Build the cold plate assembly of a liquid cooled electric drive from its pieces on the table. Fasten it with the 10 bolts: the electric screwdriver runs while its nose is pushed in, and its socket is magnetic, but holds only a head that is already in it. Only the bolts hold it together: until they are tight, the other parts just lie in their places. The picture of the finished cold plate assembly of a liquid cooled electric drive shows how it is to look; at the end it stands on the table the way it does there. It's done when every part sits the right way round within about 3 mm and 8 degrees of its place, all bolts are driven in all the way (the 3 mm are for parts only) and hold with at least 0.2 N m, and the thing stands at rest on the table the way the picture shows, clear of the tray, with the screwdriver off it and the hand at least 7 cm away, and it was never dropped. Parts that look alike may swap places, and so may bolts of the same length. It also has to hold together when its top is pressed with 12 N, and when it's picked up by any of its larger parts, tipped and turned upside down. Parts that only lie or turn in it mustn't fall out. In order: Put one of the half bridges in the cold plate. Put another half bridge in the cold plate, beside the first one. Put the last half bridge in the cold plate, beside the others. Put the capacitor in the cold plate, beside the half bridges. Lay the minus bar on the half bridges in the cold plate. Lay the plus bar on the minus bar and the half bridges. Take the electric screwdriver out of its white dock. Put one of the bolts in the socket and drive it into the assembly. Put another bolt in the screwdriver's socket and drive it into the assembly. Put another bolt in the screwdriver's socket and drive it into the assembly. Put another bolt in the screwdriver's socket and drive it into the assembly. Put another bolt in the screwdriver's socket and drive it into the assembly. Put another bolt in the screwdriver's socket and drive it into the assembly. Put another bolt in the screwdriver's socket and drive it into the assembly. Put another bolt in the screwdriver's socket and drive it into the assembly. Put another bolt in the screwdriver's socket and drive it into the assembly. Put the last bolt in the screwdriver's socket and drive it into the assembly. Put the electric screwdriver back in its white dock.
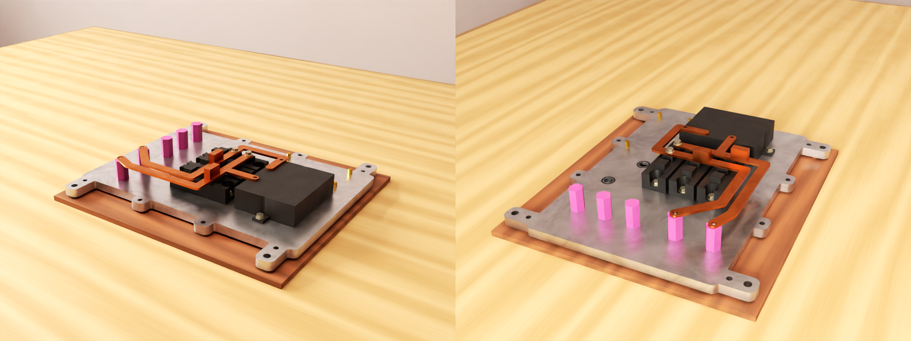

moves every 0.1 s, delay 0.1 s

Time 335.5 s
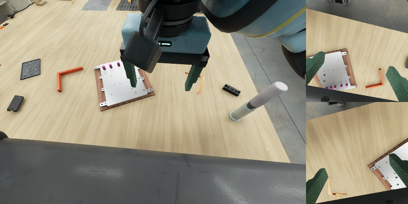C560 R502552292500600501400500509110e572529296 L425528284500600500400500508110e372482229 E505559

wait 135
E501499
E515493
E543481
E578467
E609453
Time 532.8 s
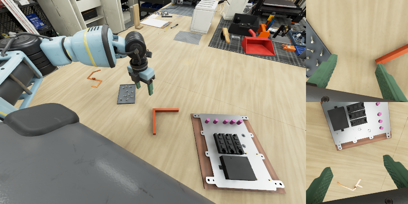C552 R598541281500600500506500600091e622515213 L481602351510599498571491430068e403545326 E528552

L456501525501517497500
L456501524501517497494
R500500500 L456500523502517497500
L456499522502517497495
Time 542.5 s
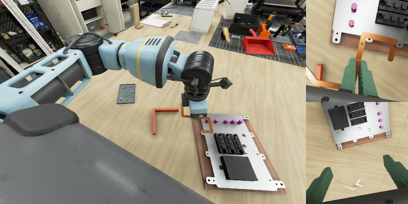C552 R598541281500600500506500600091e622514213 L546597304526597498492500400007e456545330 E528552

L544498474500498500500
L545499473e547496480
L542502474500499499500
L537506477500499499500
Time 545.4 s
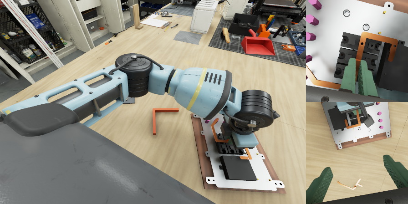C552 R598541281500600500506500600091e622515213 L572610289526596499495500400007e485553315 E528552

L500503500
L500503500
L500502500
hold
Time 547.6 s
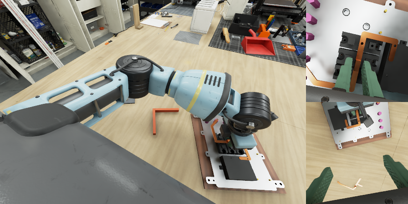C552 R598541281500600500506500600091e622515213 L572612289526596499495500400018e485553315 E528552

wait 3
L500495500
L500487500
L500478500
L500470500
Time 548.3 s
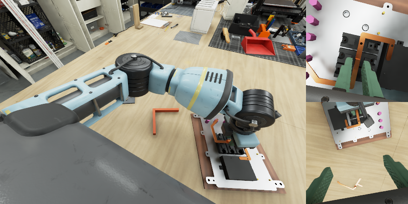C552 R598541281500600500506500600091e622515213 L572607289527596499495500400018e485551316 E528552

L500471500
L500478500
L499488499
L500495500
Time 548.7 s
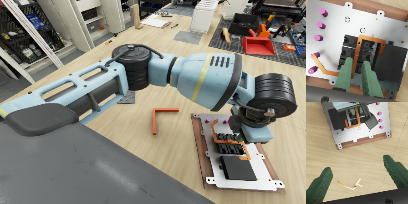C552 R598541281500600500506500600091e622515213 L572597289527596499495500400018e485546316 E528552

hold
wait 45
E499500
E486500
E458500
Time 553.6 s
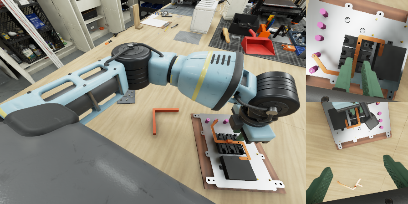C552 R597541282500600500505500600091e622515215 L571597290526596499496500400018e484545316 E527552

E425500
E401500
E397500
E414500
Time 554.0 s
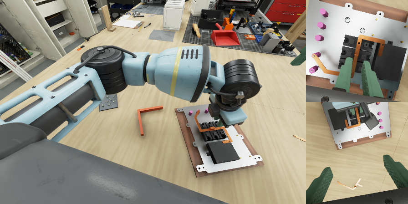C552 R573541314500600500470500595091e620515260 L546597312525596508531500405018e456545306 E507552

E446500
hold
hold
hold
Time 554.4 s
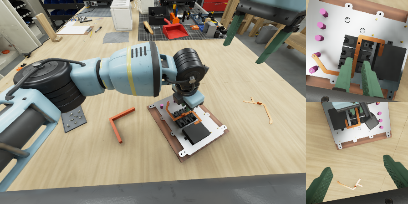C552 R557541326500600500452500588091e613515282 L531597320523596513548500412018e443545297 E496552

hold
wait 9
R500500500500500500503 L499500500
R505504501500501500500 L493500500500500501500
R512509502500503500490 L485500500499500502500
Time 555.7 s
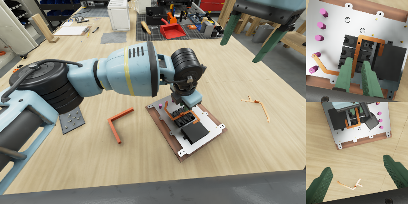C552 R557542327500600500453500588094e614515282 L529597320523597513549500413018e442545297 E496552

R521516505500505500500 L472500500499500502500
R529522507500507500483 L460500500498500503500
R534527509500509500500 L452500500497500504500
R537529510500510500493e519514485 L449500500497500504500
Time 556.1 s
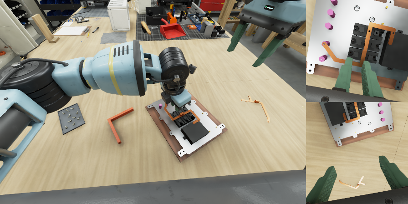C552 R567549329500600500460500592076e620521278 L516597320519598511549500413018e429545297 E496552

R539529510500510500500 L448501500498500504500
R539529509500510500493 L448501499498500505500
R540529508500510500500 L448501499497500505500e461494490
R540528509500510500494 L448499500497500504500
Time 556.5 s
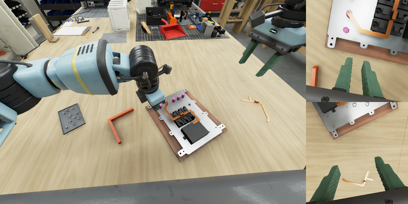C552 R584562333500600500474500597062e628528271 L494597320513599508549501413018e411544293 E496552

R540529509500510500500 L448499499497500504500
R539529509500510500493 L448498498497500505500
R539529510500510500500 L448499498497500505500
R539528511501510499493e505507493 L450499498498500504500
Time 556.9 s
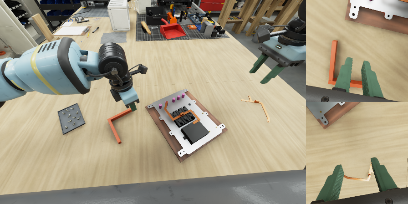C552 R603576337499600499491501600049e631533267 L469596319506600504549500413018e395542286 E496552

R540528510501510499500 L452500499498500504500
R540528509500510500493 L456501501498500504500
R540531509500510500500 L465502501498500503500
R539531510501510500495 L476500501498500502500
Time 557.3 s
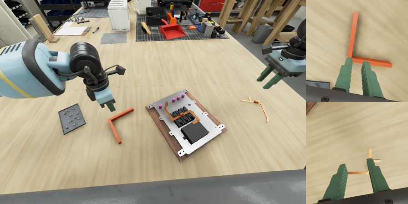C552 R618588341499600499504501600035e633537266 L451597319502600501549500413018e383542279 E496552

R538531509500509499500 L488499500
R536530508500509499496 L496499500500500501500
R528531507501507500500
R521531505501506500500
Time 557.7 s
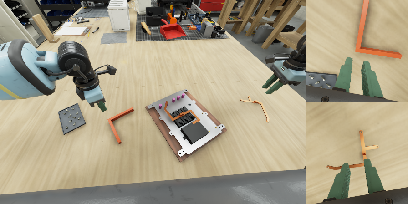C552 R635603345499600500519501598026e631542268 L447597319500600500549500413018e382542277 E496552

R512527503
R505520502
R501511501
hold
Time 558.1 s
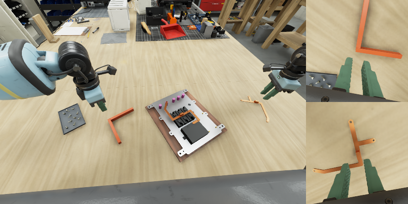C552 R639612346500600500522500598026e630545270 L447597319500600500549500413018e382542277 E496552

hold
R500500500
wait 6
R500505500
R500514502
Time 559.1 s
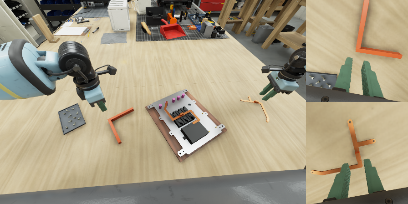C552 R639612346500600500521500598026e630546270 L447597319500600500549500413018e382542278 E496552

R500520502
R499523502500501500500e496505506
R499518501 Le500498500
R500510500 L499500500
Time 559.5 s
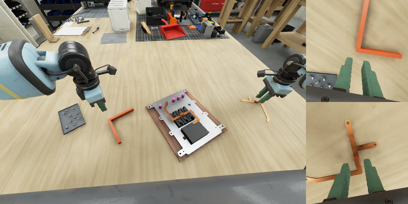C552 R638621346500600500522500597026e628547272 L447597319500600500549500413018e382541277 E496552

R500506500
R500507499
R499503500
hold
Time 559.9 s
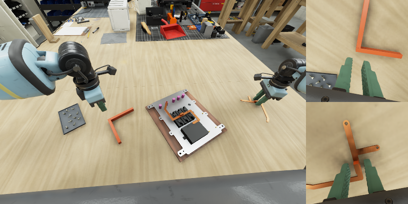C552 R638624346500600500522500597026e627549273 L447597319500600500549500413018e382541277 E496552

hold
R500500500500500500474
hold
hold
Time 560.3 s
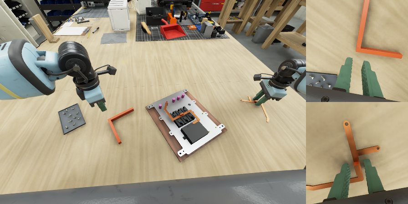C552 R638624346500600500522500597015e627549273 L447597319500600500549500413018e382541277 E496552

hold
hold
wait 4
R500496500
R501490500
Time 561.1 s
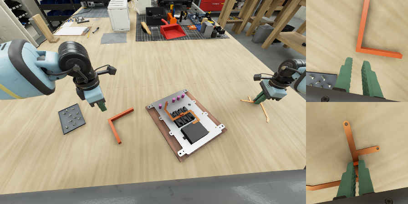C552 R638623346500600500522500598007e627548273 L447597319500600500549500413018e382541277 E496552

R501482501
R500476501
R499474500
R500473499
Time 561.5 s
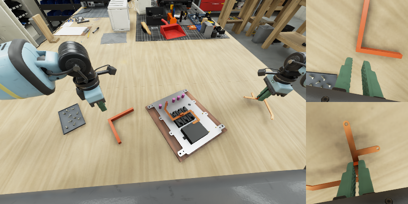C552 R638613346500600500522500597007e629545271 L447597319500600500549500413018e382541277 E496552

R500477499
R500483500
R500489500
hold
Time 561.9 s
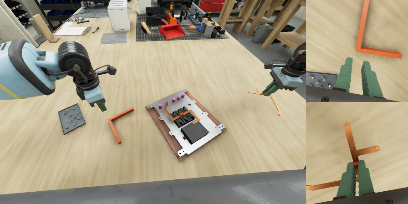C552 R638606346500600500522500597007e630542270 L447597319500600500549500413018e382541277 E496552

hold
hold
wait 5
R497500499500501500500
R490499496500506500500
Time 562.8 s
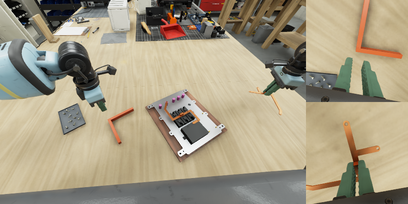C552 R638606346500600500523500597007e630542270 L447597319500600500549500413018e382541277 E496552

R480498493500513500500
R467496490499520500500
R457496488499526500500
R452497486499529500500
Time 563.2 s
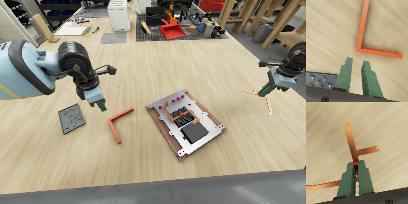C552 R625605342500600500549500587007e632541266 L447597319500600500549500413018e382541277 E496552

R450497484500531501500
R449496484500531501500
R449495485499531501500
R449497486499532500500e495496508
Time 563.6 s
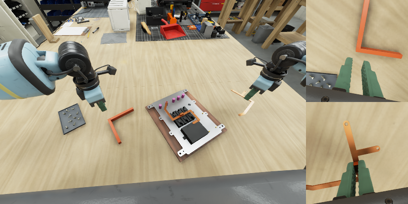C552 R600603335500600500586500552007e633541265 L447597319500600500549500413018e382542277 E496552

R450498486499532500500
R450497485499531500500
R450496484499531500500
R450496485500532500500e489496516
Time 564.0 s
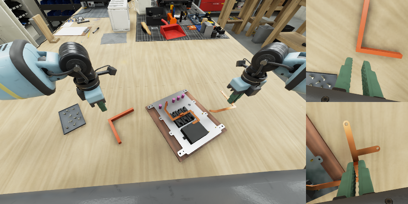C552 R581602329500600500599500513007e630541270 L447598319500600500549500413018e382542278 E496552

R450496484500532500500
R449496483499531500500
R449495483500531501500
R449496482500532500500e477495523
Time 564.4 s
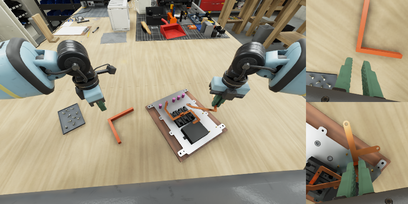C552 R557600321500600501592500462007e623539279 L447597319500600500549500413018e382541277 E496552

R450496483500531500500
R450496486500531500500
R452500486499530500500e469497525
R456502487500528500500
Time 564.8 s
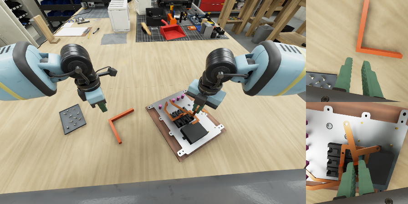C552 R538600316500600500570500429007e610538290 L447598319500600500549500413018e382542278 E496552

R463510487500524500500
R474519491500517501500
R485525495500510501500
R494523498
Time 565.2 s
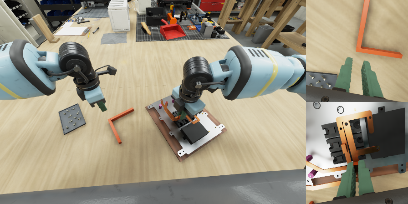C552 R525608312500600500549500413007e600542296 L447598319500600500549500413018e382542277 E496552

R498516500500501500500e497505502
R500508500
hold
hold
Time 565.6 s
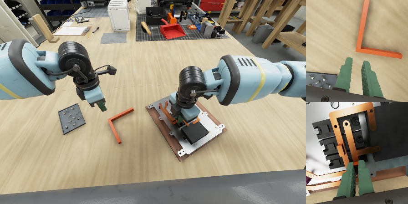C552 R525611312500600500548500412007e600542296 L447597319500600500549500413018e382541277 E496552

hold
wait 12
R500501500
R500503500
R500504500
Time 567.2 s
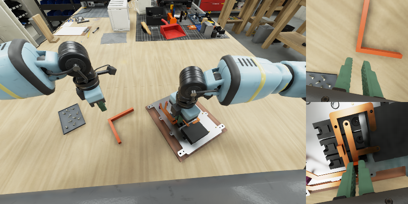C552 R525612312500600500548500412007e600543296 L447597319500600500549500413018e382541277 E496552

R500503500
R500503500
R500503500
R500502499
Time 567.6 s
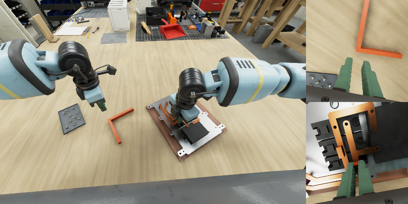C552 R525613312500600500548500413007e600543296 L447597319500600500549500413018e382541277 E496552

hold
R500501500
hold
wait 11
R500501500500500500515
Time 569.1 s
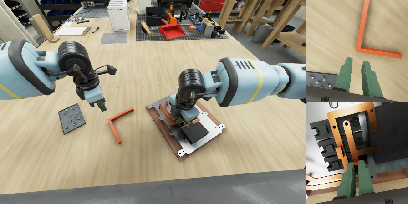C552 R525613311500600500548500413007e600544296 L447597319500600500549500413018e382541277 E496552

R500501500500500500511
hold
hold
hold
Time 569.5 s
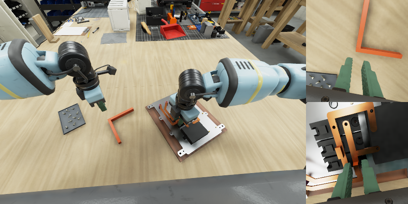C552 R525613311500600500548500413018e599544296 L447597319500600500549500413018e382541277 E496552

hold
R500499500
R500493500
R500484500
R500475500
R500469501
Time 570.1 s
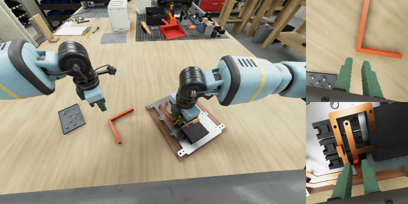C552 R525607311500600500549500413018e600541296 L447597319500600500549500413018e382541277 E496552

R500473500
R500481500
R500490500
hold
